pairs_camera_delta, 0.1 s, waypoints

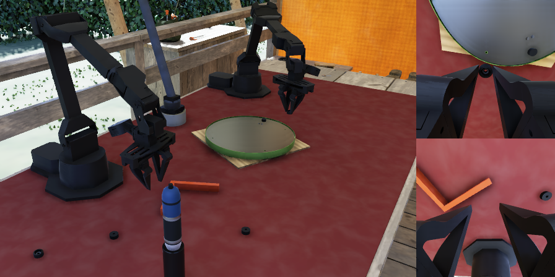R -133 102 963, 1 88 47, -55 39 -73, 41. L 277 -100 1352, 0 90 43, -59 -35 72, 20. Camera 589, 0 -90 -43

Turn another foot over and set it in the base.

R: position x=-28 y=+17 z=-36 rotation rx=-1.3 ry=+10.9 rz=+5.4 grip=-1 | L: position x=-6 y=+20 z=+2 rotation rx=-0.5 ry=+0.8 rz=+0.3 grip=-1
